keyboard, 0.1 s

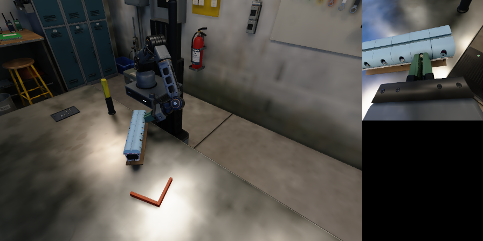R -174 621 806, -87 49 -5, -6 0 100, 6. Base. Camera 1476, 1 62 79, 100 -2 0

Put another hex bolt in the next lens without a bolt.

> z15
